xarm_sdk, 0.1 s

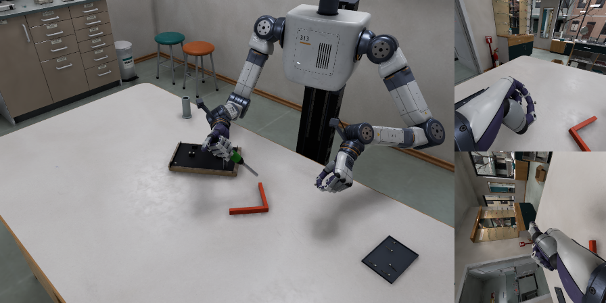R 667 -61 260, 38 84 40, 84 -13 -52, 0, tips 54 100 78, 23 34 62, 5 30 65, -11 33 71, -28 43 75. L 579 203 137, 47 -52 -72, -83 -54 -15, 0, tips 19 -40 106, 20 -53 108, 7 -45 62, -10 -43 56, -22 -42 51. Base. Camera 1403 373 856, -69 -41 -59, -51 86 0
right.set_servo_cartesian([666.5, -60.8, 260.5, -52.7, -49.0, -54.2])
right.set_gripper_position(0)
right.move_thumb(54.1, 100.4, 77.8)
right.move_index(22.8, 34.1, 62.0)
right.move_middle(5.2, 29.9, 65.3)
right.move_ring(-11.1, 32.9, 70.9)
right.move_little(-28.3, 42.6, 75.2)
left.set_servo_cartesian([579.3, 202.9, 137.0, -168.3, -42.8, -64.8])
left.set_gripper_position(0)
left.move_thumb(18.9, -40.1, 105.9)
left.move_index(20.1, -52.6, 107.8)
left.move_middle(6.6, -45.1, 62.3)
left.move_ring(-10.0, -42.8, 56.0)
left.move_little(-21.6, -41.8, 51.1)
base.move(0.0, 0.0, 0.0)

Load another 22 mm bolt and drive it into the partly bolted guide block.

right.set_servo_cartesian([678.3, -54.4, 258.5, -54.7, -46.9, -54.2])
right.move_index(22.2, 35.4, 61.3)
right.move_middle(5.4, 32.4, 61.5)
right.move_ring(-11.4, 34.4, 68.0)
right.move_little(-28.3, 42.5, 74.2)
left.set_servo_cartesian([578.0, 190.3, 131.3, -168.1, -44.3, -62.4])
left.move_thumb(19.9, -44.2, 103.8)
left.move_index(20.4, -48.8, 105.7)
left.move_middle(6.6, -45.1, 62.2)
left.move_ring(-10.1, -43.0, 55.5)
left.move_little(-21.3, -41.7, 51.2)
base.move(0.0, -0.2, 0.0)
